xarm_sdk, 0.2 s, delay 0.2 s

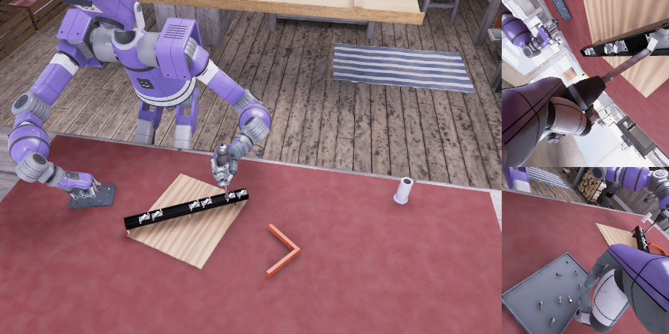R 531 -31 41, -2 1 -100, -54 84 2, 5, tips 18 33 107, 18 61 108, 7 43 74, -10 40 66. L 509 447 187, 97 21 -11, -19 96 19, 0, tips 37 -65 102, 20 -35 71, 6 -35 70, -9 -31 66. Base. Camera 1317 710 1082, -70 -15 -70, -21 98 -1
right.set_servo_cartesian([531.3, -31.0, 41.0, 178.8, -0.6, -147.3])
right.set_gripper_position(42)
right.move_thumb(17.6, 32.7, 106.6)
right.move_index(18.2, 61.5, 107.6)
right.move_middle(6.6, 43.3, 74.0)
right.move_ring(-9.9, 40.4, 65.7)
left.set_servo_cartesian([509.4, 446.6, 186.9, 118.9, 77.3, 130.5])
left.set_gripper_position(0)
left.move_thumb(36.8, -65.1, 102.1)
left.move_index(19.7, -35.4, 71.4)
left.move_middle(5.5, -34.7, 70.2)
left.move_ring(-9.0, -30.6, 66.2)
base.move(0.0, 0.0, 0.0)

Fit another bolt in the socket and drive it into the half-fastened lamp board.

right.set_servo_cartesian([531.2, -31.0, 41.2, 178.8, -0.6, -147.3])
right.set_gripper_position(40)
right.move_thumb(17.6, 32.5, 106.7)
right.move_index(18.1, 61.5, 107.6)
right.move_middle(6.6, 43.2, 73.8)
right.move_ring(-9.8, 40.4, 65.8)
left.set_servo_cartesian([513.6, 448.5, 182.7, 127.4, 76.7, 138.7])
left.move_thumb(34.5, -71.8, 98.0)
left.move_index(21.6, -42.3, 54.5)
left.move_middle(6.3, -42.6, 56.4)
left.move_ring(-9.2, -42.6, 50.2)
